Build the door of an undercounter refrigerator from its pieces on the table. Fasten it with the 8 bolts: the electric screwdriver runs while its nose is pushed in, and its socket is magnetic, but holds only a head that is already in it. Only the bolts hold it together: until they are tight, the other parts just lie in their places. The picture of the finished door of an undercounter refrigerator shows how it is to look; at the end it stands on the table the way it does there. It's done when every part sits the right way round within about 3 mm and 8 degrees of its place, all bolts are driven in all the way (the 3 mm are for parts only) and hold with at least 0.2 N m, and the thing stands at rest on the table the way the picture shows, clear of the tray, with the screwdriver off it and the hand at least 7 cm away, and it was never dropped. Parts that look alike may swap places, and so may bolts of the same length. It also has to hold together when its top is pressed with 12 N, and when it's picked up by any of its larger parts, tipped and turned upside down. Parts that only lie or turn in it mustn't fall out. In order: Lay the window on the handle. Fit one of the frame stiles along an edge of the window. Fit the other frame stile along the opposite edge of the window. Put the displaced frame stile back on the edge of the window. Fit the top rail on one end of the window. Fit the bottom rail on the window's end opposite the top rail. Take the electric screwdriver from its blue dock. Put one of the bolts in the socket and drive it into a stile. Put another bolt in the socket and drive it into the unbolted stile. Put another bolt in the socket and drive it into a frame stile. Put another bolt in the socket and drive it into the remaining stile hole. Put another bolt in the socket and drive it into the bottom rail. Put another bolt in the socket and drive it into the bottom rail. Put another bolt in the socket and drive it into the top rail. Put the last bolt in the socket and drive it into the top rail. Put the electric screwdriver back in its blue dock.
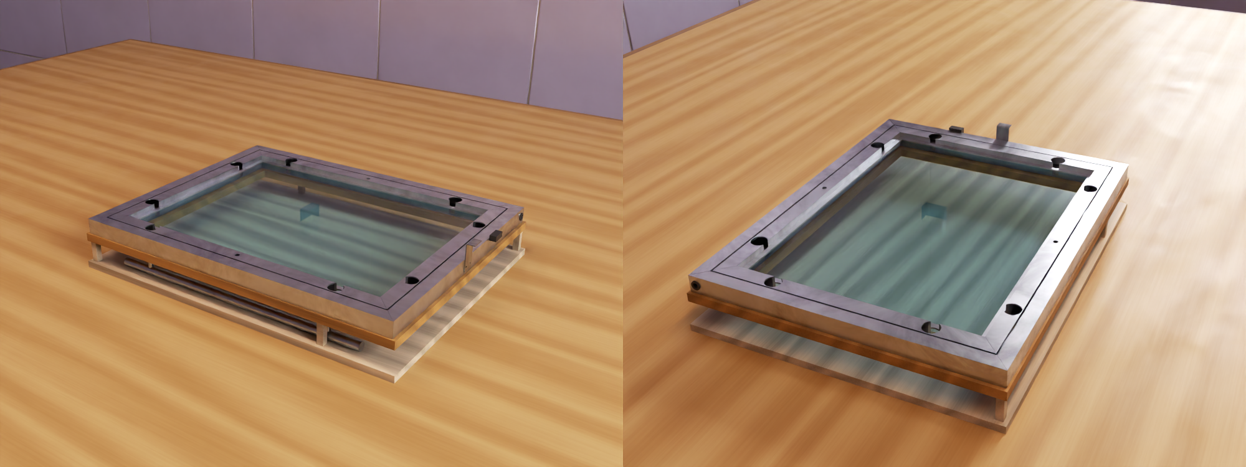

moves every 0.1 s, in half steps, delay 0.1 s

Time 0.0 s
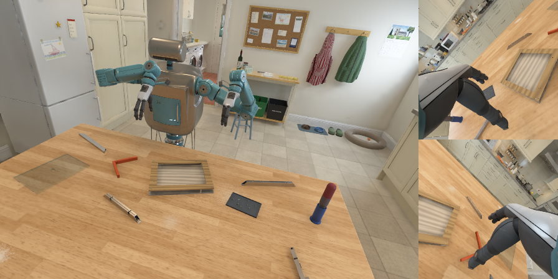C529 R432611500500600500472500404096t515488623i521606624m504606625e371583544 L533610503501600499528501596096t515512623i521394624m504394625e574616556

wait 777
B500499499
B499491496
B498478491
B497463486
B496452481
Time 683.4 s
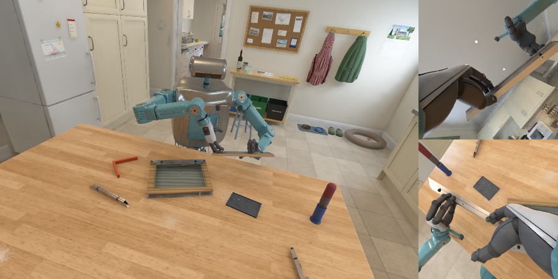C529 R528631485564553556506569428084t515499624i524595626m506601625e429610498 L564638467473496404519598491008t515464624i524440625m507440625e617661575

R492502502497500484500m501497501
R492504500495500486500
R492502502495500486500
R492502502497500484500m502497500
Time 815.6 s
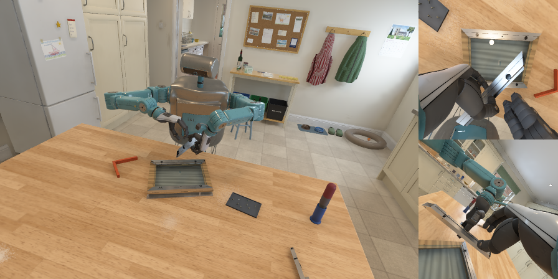C529 R480625475546585475573448457030t515524624i523569625m507569625e381611536 L489638482426540553466409522010t518471607i518437609m506455564e571599511

Li501512494
hold
hold
hold
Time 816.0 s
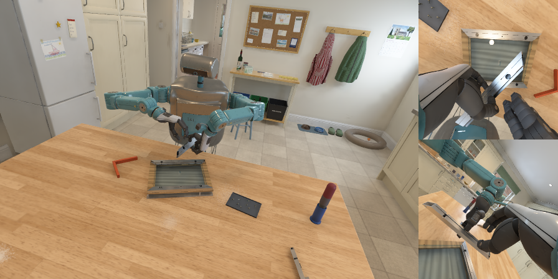C529 R480625475546585475573448457030t515524624i523569625m507569625e381611536 L489638482426540553466409522010t518471607i518437609m506455563e571599511

hold
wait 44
E506508
E521528
E539551
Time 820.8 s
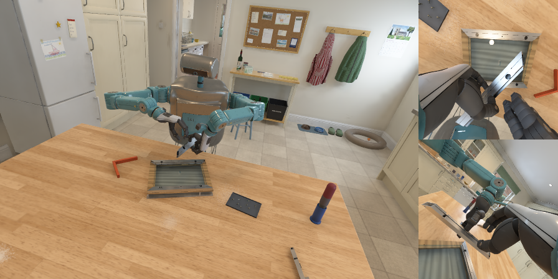C529 R480625475546585475573448457030t515524624i523569625m507569625e381611536 L489638482426540553466409522010t518471607i518437609m506455563e571599511

E546561
E537548
hold
hold
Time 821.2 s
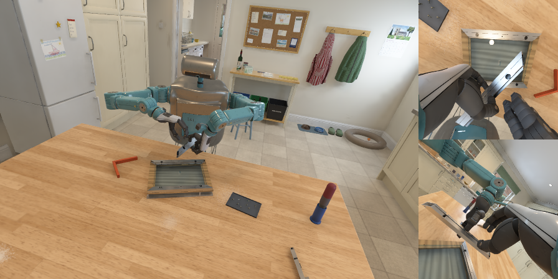C529 R480625475546585475573448457030t515524624i523569625m507569625e381611536 L489638482426540553466409522010t518471607i518437609m506455563e571599511

hold
hold
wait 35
Lt499490494
hold
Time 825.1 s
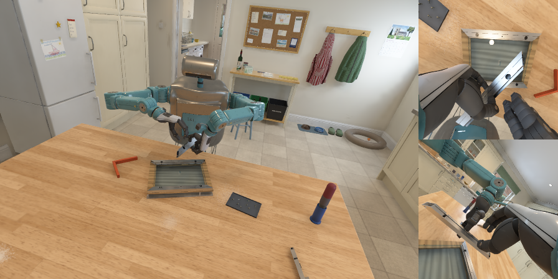C529 R480625475546585475573448457030t515524624i523569625m507569625e381611536 L489638482426540553466409522010t518471607i518437609m506455563e571599511

hold
Lt500490495
hold
hold
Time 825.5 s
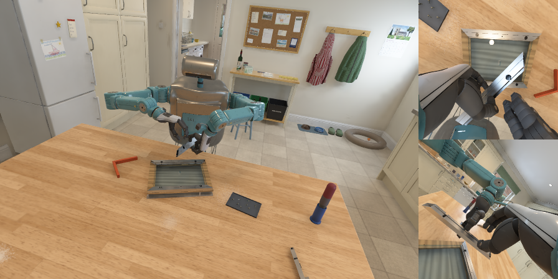C529 R480625475546585475573448457030t515524624i523569625m507569625e381611536 L489638482426540553466409522010t517471607i518437609m506455563e571599511

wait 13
R494502501500502502500 L502502500500498498500
R486502503503504504500 L506504499499496494500
R473506505505510507500 L510506498498494488500
R457510509510516510500 L516510497497492482500
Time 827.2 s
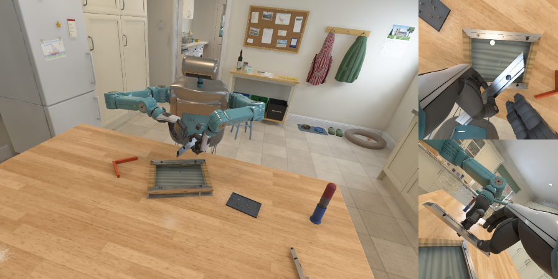C529 R478626475544586475573450455030t515524624i523569625m507569625e380610538 L489639481426543551463410521010t517471607i518437609m506455563e571598511

R439514512515520513500e474480534 L520514496495488476500
R430516516518524517500 L524518495492484471500
R423516515518528519500 L526520495492484469500
R423516513518528519500 L526518495492484469500
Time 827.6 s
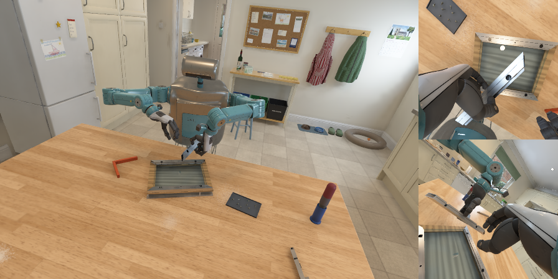C529 R464629478531593479569463438030t515524624i523569625m507569625e374607545 L494643480430558542445419521010t517471607i518437609m506455563e571594512

R423518515518528517500 L525520493494484469500
R424520517518528517500 L525522493493484467500
R424520517518526519500 L525522493493484467500
R423518515518526519500 L523520493492484469500e472478503
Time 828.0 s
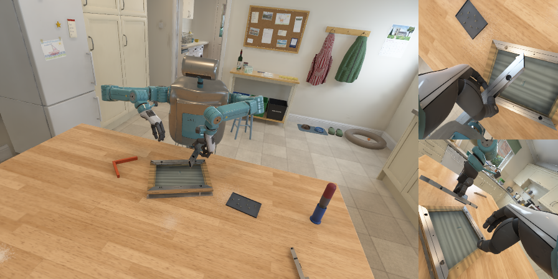C529 R445634482514598488557482420030t515524624i523569625m507569625e370606553 L501649478443577530424437516010t517471607i518437609m506455563e567590513

R427516512518526517500 L523520493492484469500
R433512513515522515500 L524520495492484469500
R449512510513518512500 L522524496493484467500
R466508505508512509500 L521522492493484467500
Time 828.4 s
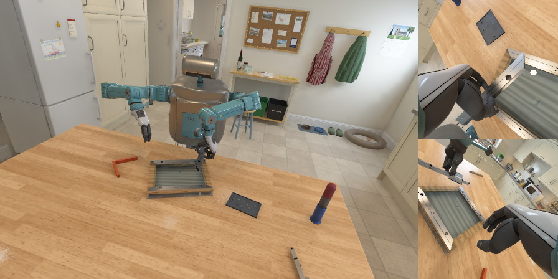C529 R431637485502600498544497410030t515524624i523569625m507569625e368605557 L506654476459589519410457509010t517471607i518437609m506455563e561587513

R482504503505506505500 L521522494494484469500
L523522493492484469500
L523524493492484469500
R500500500 L521524494494484469500
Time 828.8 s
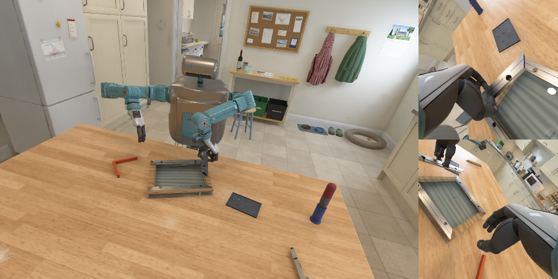C529 R429637485500600500541500409030t515524624i523569625m507569625e368605558 L511658474477597511403476500010t517471607i518437609m506455563e553589513

L517528495495486473500
L513530495496488478500
L510534498497492486500e488536490
Re500498500 L506534499498496492500e502542489
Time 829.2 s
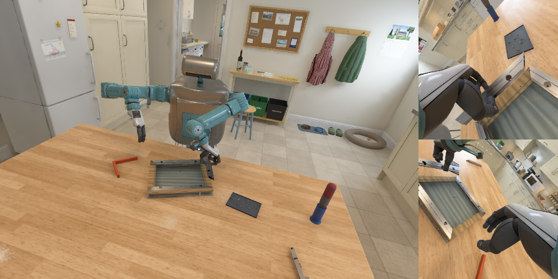C529 R428637485500600500541500409030t515524624i523569625m507569625e368605558 L515665473494600507401494491010t517471607i518437609m506455563e547594512

L502530500
L500518502498500498500
L498512502
hold
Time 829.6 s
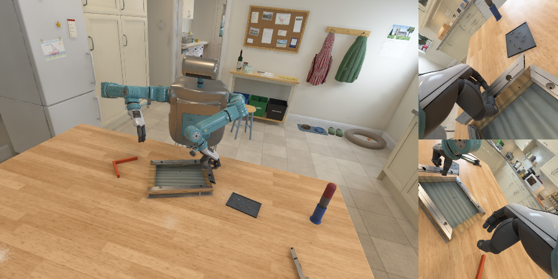C529 R429637485500600500541500409030t515524624i523569625m507569625e368605558 L516670473496600505401497490010t517471607i518437609m506455563e547599511

hold
Lt501490494
hold
hold
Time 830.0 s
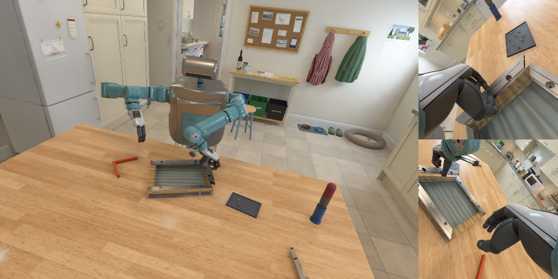C529 R429637485500600500541500409030t515524624i523569625m507569625e368605558 L516671473496600505401497490010t517471607i518437609m506455563e547599511

hold
hold
Lt500490495
hold
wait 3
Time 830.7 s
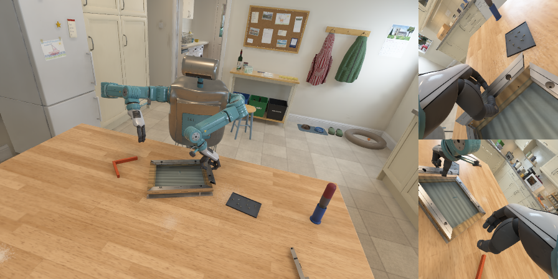C529 R429637485500600500541500409030t515524624i523569625m507569625e368605558 L516671473496600505401497490010t518471607i518437609m506455563e547599511

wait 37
L500504500
L500510502
L498518502
L498524502e503524495
L498524500
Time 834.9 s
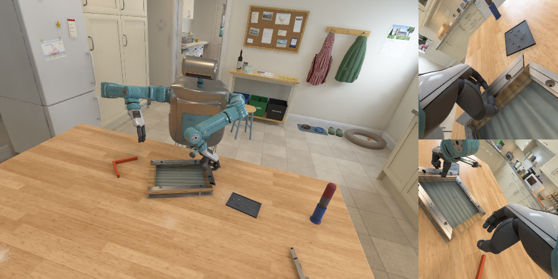C529 R428637485500600500541500409030t515524624i523569625m507569625e368605558 L515674473496600506401497490010t518471607i518437609m506455563e547602510

L500520500
L496512499e502516498
L494508499
L494504499498502502500
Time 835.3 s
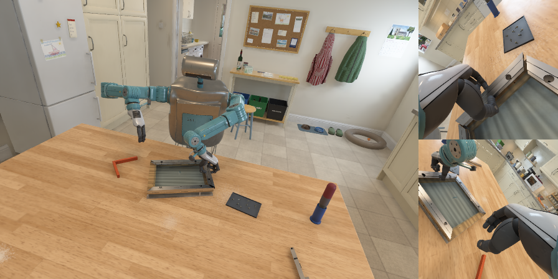C529 R429638485500600500541500409030t515524624i523569625m507569625e368605558 L515678473496600506401497490010t518471607i518437609m506455563e547606509

L494500499499502506500
L496500499498500511500
L498502498498500513500
L498500498498500513500
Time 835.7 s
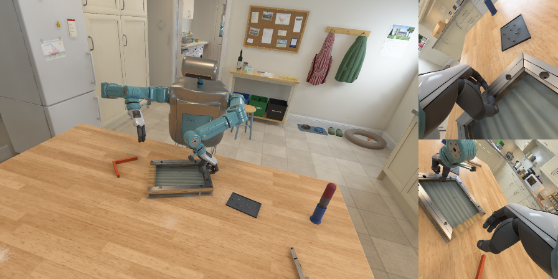C529 R429637485500600500541500409030t515524624i523569625m507569625e368605558 L514678473491599504401491491010t518471607i518437609m506455563e550605509

L498500500498500513500
L500502500498500511500
L502506500
hold
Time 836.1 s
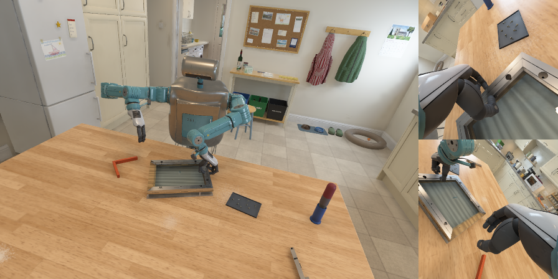C529 R429637485500600500541500409030t515524624i523569625m507569625e368605558 L513678473483598503402483491010t518471607i518437609m506455563e554605509

L502504500
L502504500
hold
Lt501489495
Li502511495
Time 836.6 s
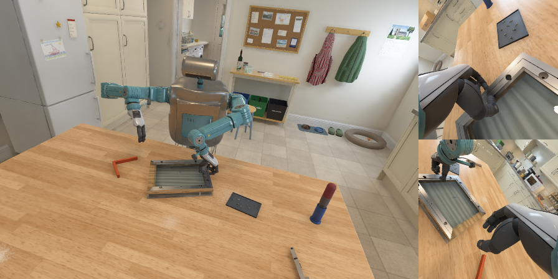C529 R428637485500600500541500409030t515524624i523569625m507569625e368605558 L513678472483599503402483491007t518469606i518440607m506455563e554604509

hold
hold
Lt500498500i501507498m500500499
Lt500498501
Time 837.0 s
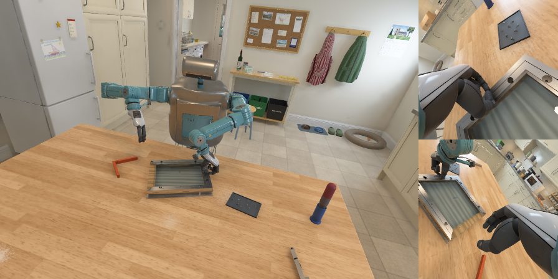C529 R429637485500600500541500409030t515524624i523569625m507569625e368605558 L515678472483599503402484491000t519460602i519445605m506455563e555605509

Lt500498501i501507498
Lt500497500i501508497
Lt500497500i501508497
Li501508497
